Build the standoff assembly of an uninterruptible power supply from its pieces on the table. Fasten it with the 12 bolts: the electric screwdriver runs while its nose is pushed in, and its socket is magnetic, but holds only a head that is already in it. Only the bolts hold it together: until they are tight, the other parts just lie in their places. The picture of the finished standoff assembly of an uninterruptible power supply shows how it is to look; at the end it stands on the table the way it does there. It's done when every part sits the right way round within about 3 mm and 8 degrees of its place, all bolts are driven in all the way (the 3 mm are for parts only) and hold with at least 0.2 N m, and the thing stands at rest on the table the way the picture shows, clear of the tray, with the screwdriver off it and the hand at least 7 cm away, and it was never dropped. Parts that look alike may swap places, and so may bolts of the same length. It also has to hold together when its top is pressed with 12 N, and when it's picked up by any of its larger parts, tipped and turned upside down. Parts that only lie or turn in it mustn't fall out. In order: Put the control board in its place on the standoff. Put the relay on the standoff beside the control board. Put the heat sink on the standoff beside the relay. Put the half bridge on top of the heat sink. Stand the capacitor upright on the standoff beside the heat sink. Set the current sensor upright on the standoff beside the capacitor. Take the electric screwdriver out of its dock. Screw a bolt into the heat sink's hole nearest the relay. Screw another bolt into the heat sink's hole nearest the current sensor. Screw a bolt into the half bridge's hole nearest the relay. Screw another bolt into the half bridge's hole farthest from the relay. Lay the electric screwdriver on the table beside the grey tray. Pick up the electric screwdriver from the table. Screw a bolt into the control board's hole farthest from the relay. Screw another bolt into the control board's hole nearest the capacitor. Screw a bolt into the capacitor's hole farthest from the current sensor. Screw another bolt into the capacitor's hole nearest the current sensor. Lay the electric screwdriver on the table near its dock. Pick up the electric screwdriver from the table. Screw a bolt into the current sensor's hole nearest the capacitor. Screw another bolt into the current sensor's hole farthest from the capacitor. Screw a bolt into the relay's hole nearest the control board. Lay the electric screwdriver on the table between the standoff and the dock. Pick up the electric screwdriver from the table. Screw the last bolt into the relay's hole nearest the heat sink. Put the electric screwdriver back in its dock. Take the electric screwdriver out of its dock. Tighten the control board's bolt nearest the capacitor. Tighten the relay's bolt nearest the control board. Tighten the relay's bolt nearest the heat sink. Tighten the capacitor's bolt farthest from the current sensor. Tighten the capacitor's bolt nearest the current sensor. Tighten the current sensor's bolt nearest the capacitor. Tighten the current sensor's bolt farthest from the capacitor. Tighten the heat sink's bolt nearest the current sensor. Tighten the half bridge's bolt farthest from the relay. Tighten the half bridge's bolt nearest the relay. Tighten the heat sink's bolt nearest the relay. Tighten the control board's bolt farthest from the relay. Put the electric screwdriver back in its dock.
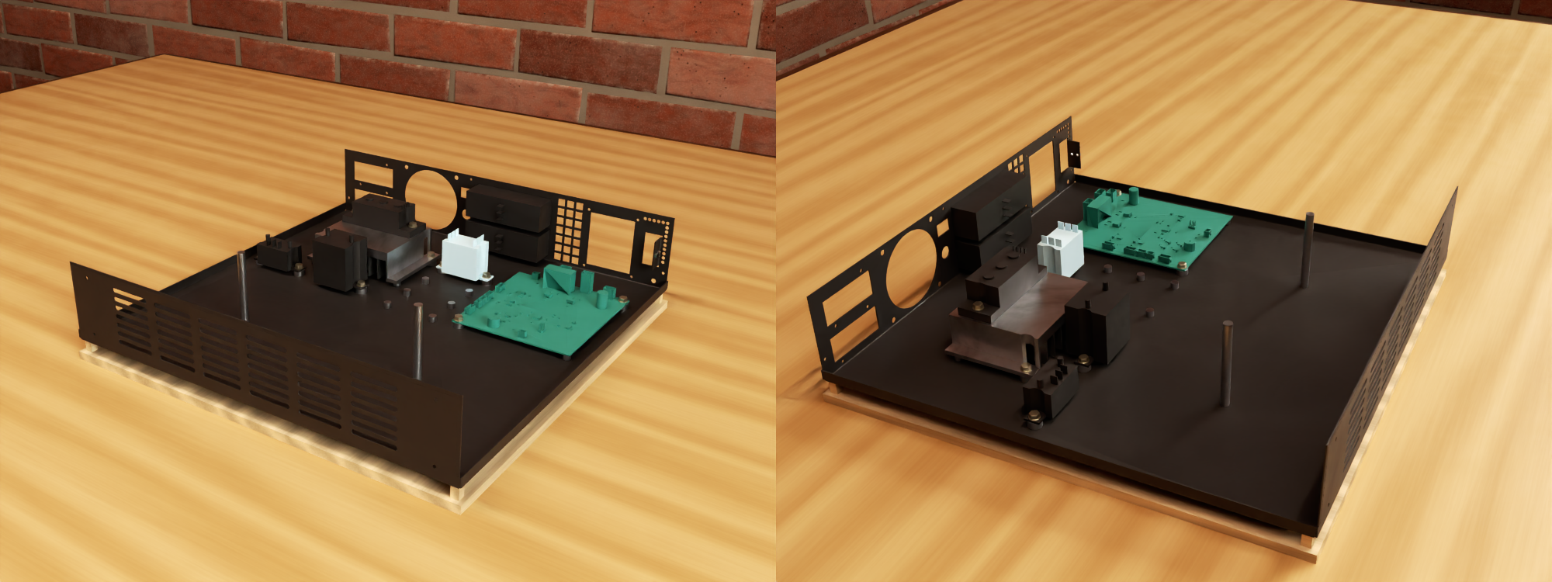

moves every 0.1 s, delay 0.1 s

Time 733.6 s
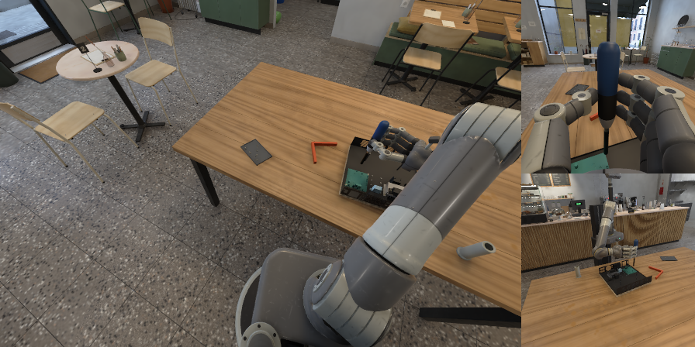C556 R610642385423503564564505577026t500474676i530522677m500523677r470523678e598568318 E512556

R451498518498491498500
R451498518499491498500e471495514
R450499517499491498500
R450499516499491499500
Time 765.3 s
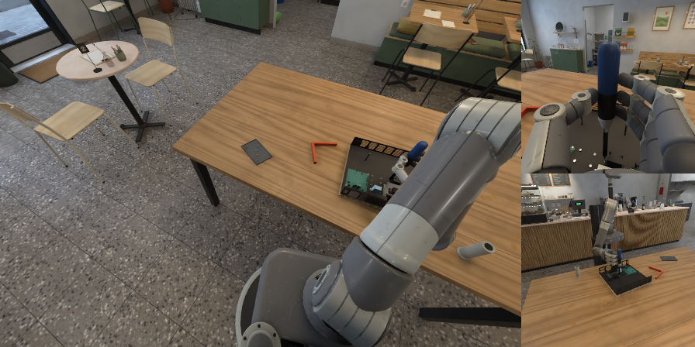C556 R643653368514494599599502486026t500473676i530522677m500523678r470523678e597566317 E512556

R502501496
R502502497
R500502498
R499503499
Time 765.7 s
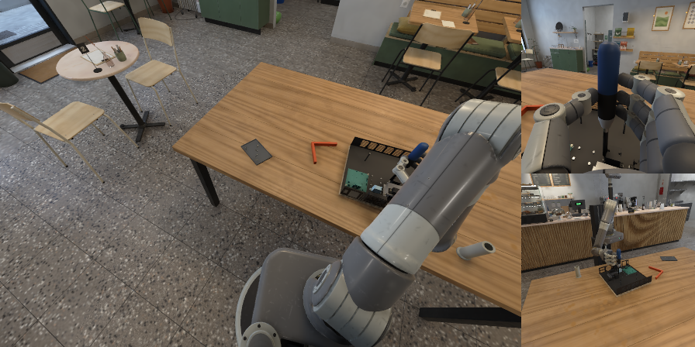C556 R644654367514494599599502486026t500473676i530522677m500523678r470523678e598566317 E512556

hold
R500502500
hold
hold
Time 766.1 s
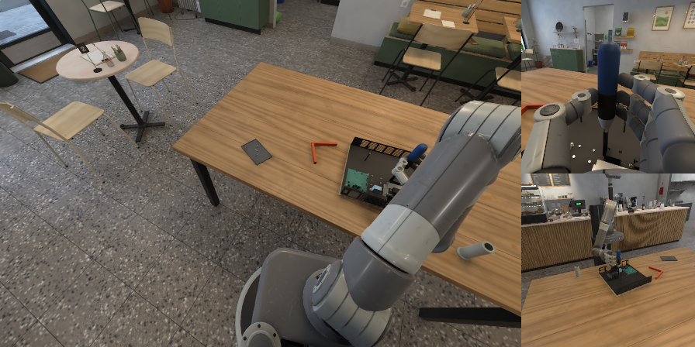C556 R644655366514494599599502486026t500473676i530522677m500523678r470523678e599567317 E512556

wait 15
R501498500
hold
R500498500
hold
R500500500
R500501500
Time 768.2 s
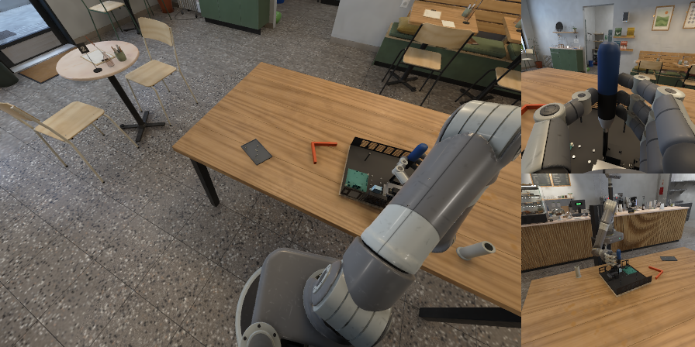C556 R644654366514494599599502486026t500473676i530522677m500523678r470523678e599567317 E512556

R500502500
hold
hold
hold
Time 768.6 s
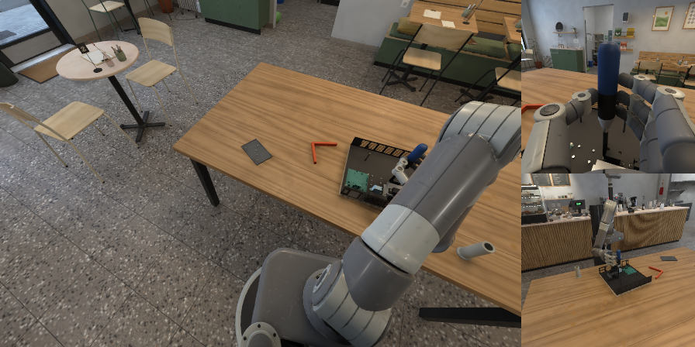C556 R644655367514494599599502486026t500473676i530522677m500523678r470523678e599567317 E512556

hold
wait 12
R500499501
R500498501
hold
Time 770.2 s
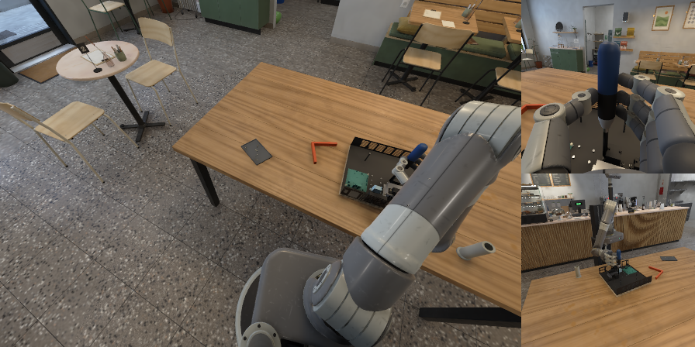C556 R644655367514494599599502486026t500473676i530522677m500523678r470523678e599567317 E512556

hold
hold
R500501500
R500502500
R500502500
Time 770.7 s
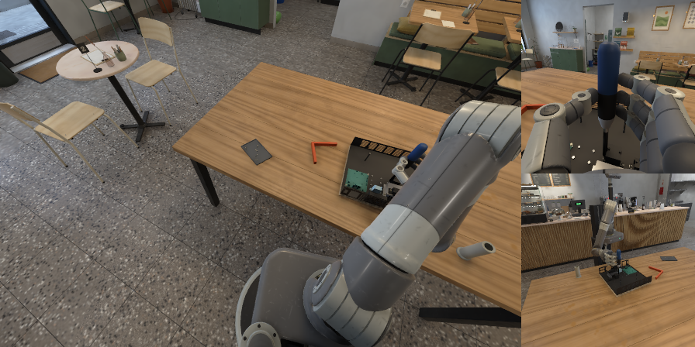C556 R644655367514494599599502486026t500473676i530522677m500523678r470523678e599567317 E512556

hold
hold
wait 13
R500500499
hold
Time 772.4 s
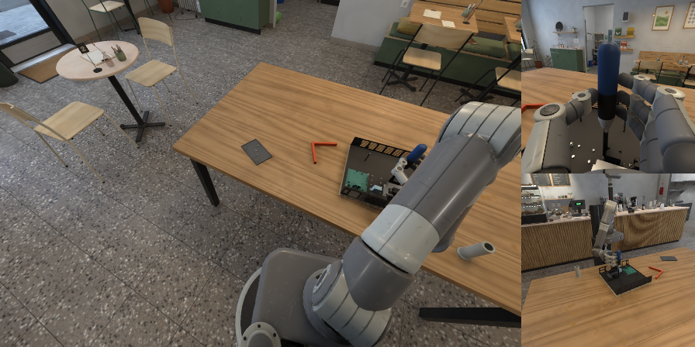C556 R644656367514494599599502486026t500473676i530522677m500523678r470523678e599568317 E512556

R500501499
R499501500
R500501500
R500501500
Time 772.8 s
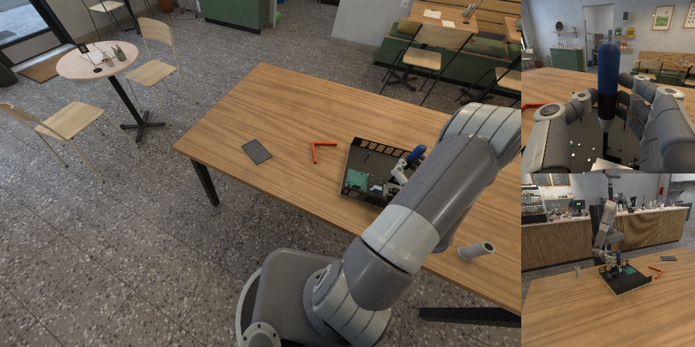C556 R644656367514494599599502486026t500473676i530522677m500523678r470523678e600568317 E512556

R500501500
R500501500
hold
hold
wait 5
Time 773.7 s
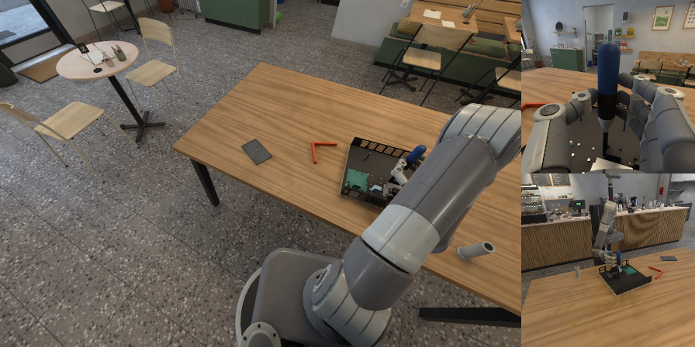C556 R644657367514494599599502486026t500473676i530522677m500523678r470523678e600569317 E512556

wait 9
R500499501
R499498501
hold
Rm500486495
R501500500
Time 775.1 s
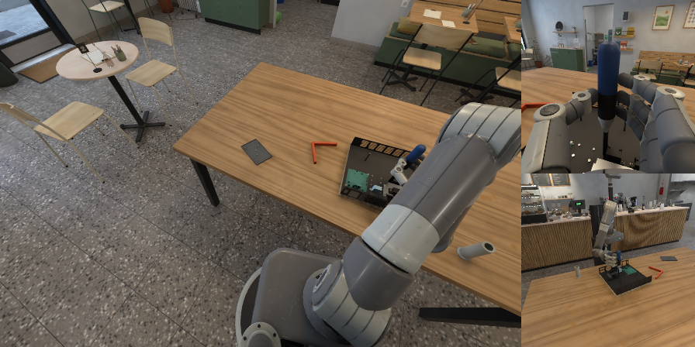C556 R644656367514494599599502486026t500473676i530522677m500523678r470523678e600568317 E512556

R501501500
R500501500
R500501500
hold
hold
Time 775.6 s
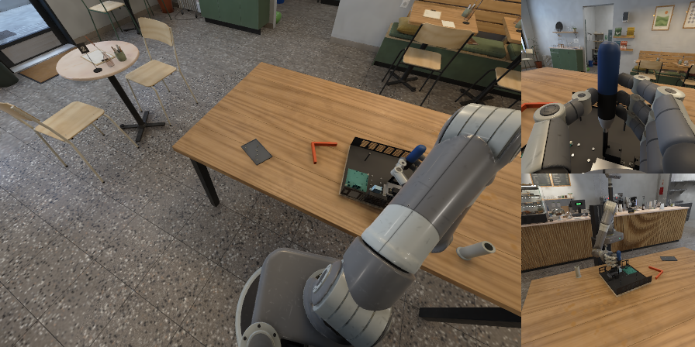C556 R644657367514494599599502486026t500473676i530522677m500523678r470523678e600569317 E512556

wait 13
R499501500
R499502500
R499503499
R500503499
R500503499
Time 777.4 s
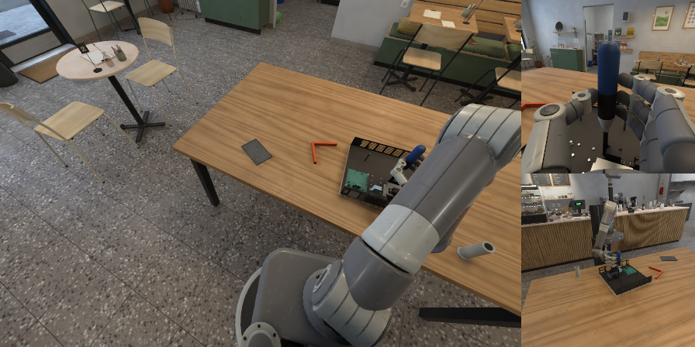C556 R644657367514494599599502486026t500473676i530522677m500523678r470523678e600569317 E512556

hold
R500503500
hold
R499503500
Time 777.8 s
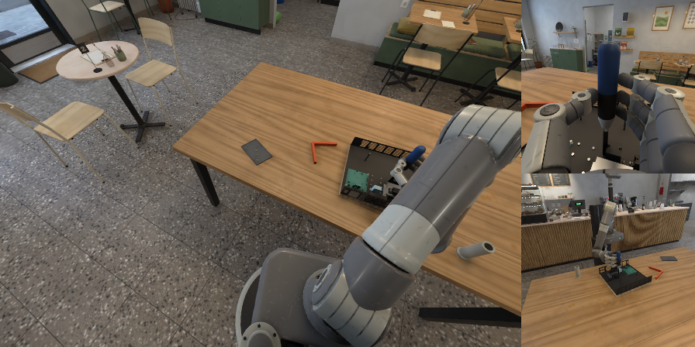C556 R644657367514494599599502486026t500473676i530522677m500523678r470523678e601570317 E512556

R499503499
hold
R500503500
hold
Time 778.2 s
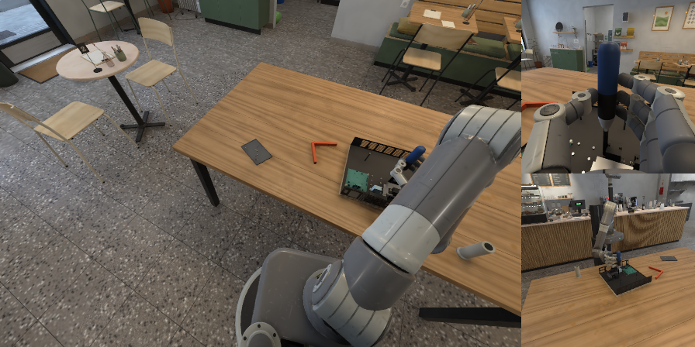C556 R644658367514494599599502486026t500473676i530522677m500523678r470523678e601570317 E512556

R499503500
hold
hold
R500503500
